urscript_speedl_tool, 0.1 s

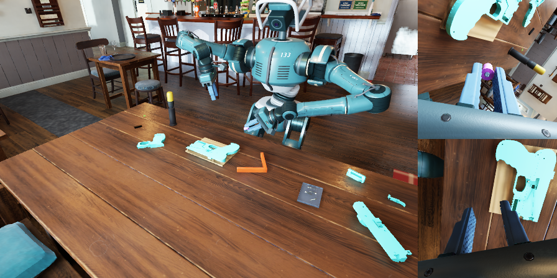R 17 408 1096, 25 97 4, -24 10 -96, 33. L 174 534 1005, -70 57 42, -59 -80 10, 16. Base. Camera 1443, -1 51 86, 100 3 0

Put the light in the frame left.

speedl(in_tool([0.008, 0.028, 0.103, 0.10, 0.12, 0.45]), a=5) # right
rq_move(178) # right
speedl(in_tool([-0.041, 0.144, 0.158, -0.61, -0.14, -0.20]), a=5) # left
rq_move(226) # left
set_base([0.000, 0.000, 0.00])
